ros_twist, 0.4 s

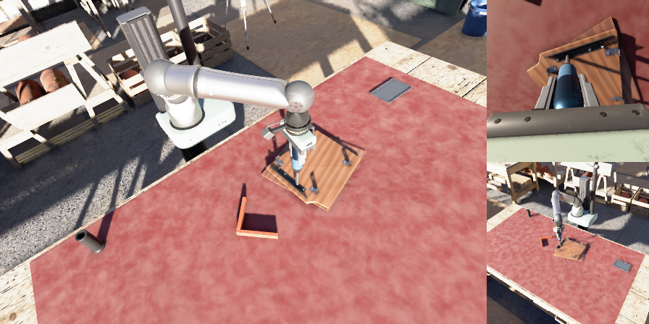R 622 129 171, 1 0 -100, -98 18 -1, 32. Base. Camera 1001 -228 808, -57 27 -77, 57 81 -15

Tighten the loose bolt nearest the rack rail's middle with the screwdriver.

twist: {linear: {x: 0.002, y: 0.000, z: -0.001}, angular: {x: 0.00, y: 0.00, z: 0.00}}
gripper: {position: 0.001}
cmd_vel: {linear: {x: 0.000, y: 0.000}, angular: {z: 0.000}}
